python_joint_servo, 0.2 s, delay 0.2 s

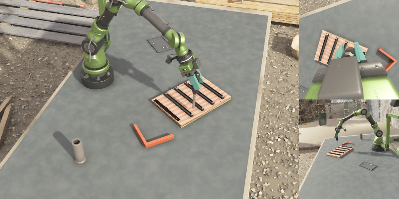R joints 1 26 -20 90 11 47 -40, 534 -130 188, 47 -3 -88, -7 -100 -1, 34. Camera 716 -1380 1203, -23 71 -66, 96 29 -2
arm.servo_j([0.022, 0.454, -0.346, 1.566, 0.200, 0.813, -0.697])
arm.gripper.move(0.034)

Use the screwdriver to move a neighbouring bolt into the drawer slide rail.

arm.servo_j([0.043, 0.457, -0.342, 1.561, 0.205, 0.820, -0.719])
arm.gripper.move(0.000)
